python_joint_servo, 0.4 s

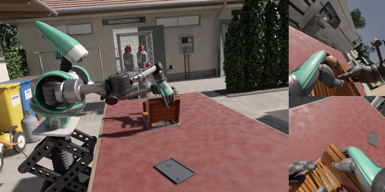R joints 104 15 -84 69 73 -94 126, 635 -11 166, 5 47 -88, 36 -83 -42, 0, tips 23 47 124, 19 68 123, 2 53 128, -13 57 121, -29 103 103. L joints 59 23 -29 64 116 -54 14, 666 51 204, -23 -97 -5, -97 23 1, 44, tips 11 -3 123, 21 -63 126, 4 -63 125, -13 -63 121, -28 -65 109. Torso joints 180. Base. Camera 359 -1144 481, 12 97 -22, 99 -14 -9
right.servo_j([1.809, 0.253, -1.472, 1.197, 1.275, -1.633, 2.200])
right.gripper.move(0.000)
right.move_thumb(0.023, 0.047, 0.124)
right.move_index(0.019, 0.068, 0.123)
right.move_middle(0.002, 0.053, 0.128)
right.move_ring(-0.013, 0.057, 0.121)
right.move_little(-0.029, 0.103, 0.103)
left.servo_j([1.026, 0.407, -0.503, 1.119, 2.026, -0.947, 0.236])
left.gripper.move(0.044)
left.move_thumb(0.011, -0.003, 0.123)
left.move_index(0.021, -0.063, 0.126)
left.move_middle(0.004, -0.063, 0.125)
left.move_ring(-0.013, -0.063, 0.121)
left.move_little(-0.028, -0.065, 0.109)
torso.move(0.180)
base.move(0.000, 0.000, 0.000)

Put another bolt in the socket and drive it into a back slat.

right.servo_j([1.813, 0.228, -1.480, 1.180, 1.267, -1.631, 2.195])
right.move_thumb(0.022, 0.087, 0.097)
right.move_index(0.020, 0.055, 0.120)
right.move_middle(0.006, 0.036, 0.117)
right.move_ring(-0.012, 0.052, 0.119)
right.move_little(-0.028, 0.103, 0.103)
left.servo_j([0.995, 0.384, -0.486, 1.133, 2.053, -0.928, 0.226])
left.gripper.move(0.025)
left.move_thumb(0.015, -0.031, 0.124)
left.move_index(0.021, -0.062, 0.125)
